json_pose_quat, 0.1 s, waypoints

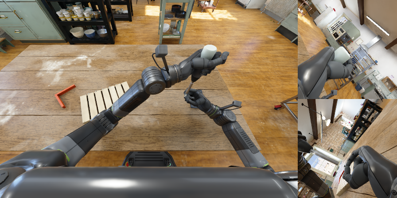R 371 -172 924, -9 97 22, 100 9 0, 0, tips 18 41 106, 20 53 107, 7 45 63, -10 43 56, -22 42 51. L 341 -230 1134, -40 -91 11, -91 38 -15, 0, tips 35 -63 103, 20 -37 69, 6 -35 69, -9 -31 64, -22 -30 62. Base. Head 0 53. Camera 102 -3 1326, 53 0 -85, 0 -100 0
{"right": {"position": [0.371, -0.172, 0.924], "rotation": [0.576, -0.423, -0.462, -0.525], "gripper": 0.000, "thumb": [0.018, 0.041, 0.106], "index": [0.020, 0.053, 0.107], "middle": [0.007, 0.045, 0.063], "ring": [-0.010, 0.043, 0.056], "little": [-0.022, 0.042, 0.051]}, "left": {"position": [0.341, -0.230, 1.134], "rotation": [0.592, 0.323, -0.585, 0.451], "gripper": 0.000, "thumb": [0.035, -0.063, 0.103], "index": [0.020, -0.037, 0.069], "middle": [0.006, -0.035, 0.069], "ring": [-0.009, -0.031, 0.064], "little": [-0.022, -0.030, 0.062]}, "base": [0.000, 0.000, 0.000], "head": [0.001, 0.931]}

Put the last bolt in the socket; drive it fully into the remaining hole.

{"right": {"position": [0.372, -0.171, 0.924], "rotation": [0.577, -0.422, -0.463, -0.525], "thumb": [0.019, 0.046, 0.102], "index": [0.020, 0.049, 0.105], "little": [-0.021, 0.042, 0.052]}, "left": {"position": [0.341, -0.232, 1.126], "rotation": [0.590, 0.324, -0.587, 0.450], "thumb": [0.034, -0.066, 0.102], "index": [0.020, -0.046, 0.055], "middle": [0.005, -0.046, 0.059], "ring": [-0.010, -0.044, 0.054], "little": [-0.022, -0.041, 0.047]}, "head": [0.004, 0.931]}
